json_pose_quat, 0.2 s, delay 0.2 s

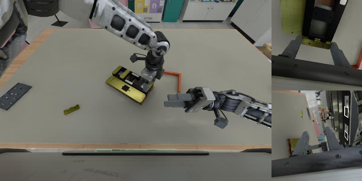R 270 -121 140, 0 100 0, 0 0 100, 40. L 402 -70 64, 0 0 -100, 82 -57 0, 69. Base. Head 0 57. Camera 110 0 454, 55 0 -84, 0 -100 0
{"right": {"position": [0.270, -0.121, 0.140], "rotation": [0.001, 0.000, -0.708, -0.706], "gripper": 0.040}, "left": {"position": [0.402, -0.070, 0.064], "rotation": [0.000, -0.885, -0.465, 0.001], "gripper": 0.069}, "base": [0.000, 0.000, 0.000], "head": [0.000, 0.994]}

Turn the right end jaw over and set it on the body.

{"left": {"position": [0.403, -0.068, 0.048], "rotation": [-0.007, -0.885, -0.466, -0.004], "gripper": 0.058}}
